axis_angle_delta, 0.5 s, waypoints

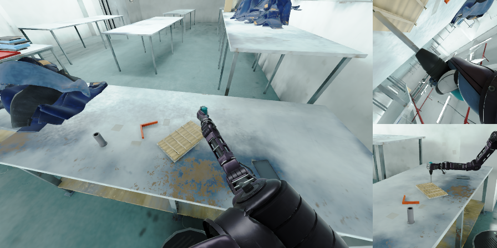R 572 -505 183, 43 -90 -4, 90 43 -6, 0, tips 14 38 101, 17 43 103, 4 39 101, -10 39 101, -23 52 92. Base. Head -34 44. Camera 119 -49 693, 59 -40 -70, -56 -83 0

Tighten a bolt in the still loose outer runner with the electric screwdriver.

position: 0.0 0.0 -0.2; rotation: 0.90 0.43 0.00 0.3; thumb: 0.4 2.0 -1.0; index: -0.1 -1.9 -1.1; middle: 0.0 0.0 0.0; ring: 0.0 0.0 0.0; little: 0.0 -0.1 0.0
base: 0.0 0.0 0.0
